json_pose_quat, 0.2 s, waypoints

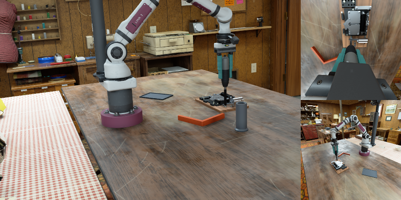R 444 -66 150, 0 0 -100, 99 -10 0, 32. Camera -315 -1402 450, 29 92 -25, 95 -32 -7
{"arm": {"position": [0.444, -0.066, 0.150], "rotation": [0.003, -0.742, -0.670, 0.000], "gripper": 0.032}}

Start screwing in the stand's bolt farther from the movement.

{"arm": {"position": [0.444, -0.067, 0.148], "rotation": [-0.001, -0.742, -0.670, 0.000], "gripper": 0.000}}
